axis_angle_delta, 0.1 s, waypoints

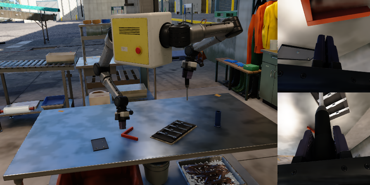R 392 -39 364, -25 6 -97, -25 -97 0, 34. L -23 186 74, -25 -26 -93, 0 -96 26, 2. Base. Camera -1060 -1007 819, 68 67 -31, 69 -72 -5

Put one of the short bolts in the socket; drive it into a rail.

right position: -1.2 2.4 1.0; rotation: 0.23 -0.01 -0.97 1.8; gripper: 0.0
left position: 2.1 -0.4 0.4; rotation: -0.30 0.77 0.57 5.5; gripper: 0.3
base: 0.0 0.0 0.0
